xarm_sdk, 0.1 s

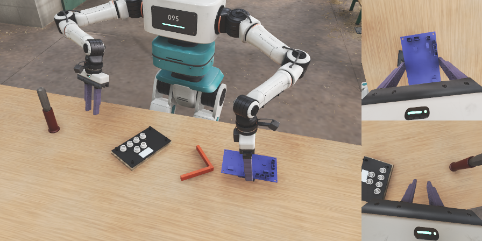R 486 -211 119, 25 -5 -97, -18 -98 0, 35. L 474 451 83, -8 18 -98, 98 21 -4, 112. Base. Camera 1254 525 893, -71 -31 -64, -41 91 1
right.set_servo_cartesian([485.7, -211.4, 119.1, 179.9, -15.0, -10.2])
right.set_gripper_position(235)
left.set_servo_cartesian([474.0, 451.0, 82.7, -177.7, -11.0, 101.9])
left.set_gripper_position(744)
base.move(0.0, 0.0, 0.0)

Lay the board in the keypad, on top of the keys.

right.set_servo_cartesian([485.6, -211.4, 119.1, 179.9, -15.0, -10.2])
left.set_servo_cartesian([477.6, 393.7, 84.3, -178.0, -10.7, 109.8])
left.set_gripper_position(676)
